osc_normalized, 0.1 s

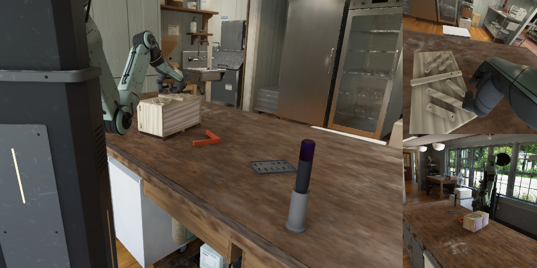R 579 -210 203, 29 13 -95, 20 -98 -8, 9, tips 22 36 129, 23 77 130, 8 52 90, -13 48 80. Base. Camera -622 -312 425, 95 -3 -32, -3 -100 2

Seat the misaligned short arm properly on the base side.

[0.007, 0.000, 0.000, 0.000, 0.000, -0.021, 0.83, 0.000, 0.000, 0.000, 0.000, 0.000, 0.000, 0.000, 0.000, 0.000, 0.000, 0.000, 0.000, 0.000, 0.000, 0.000]
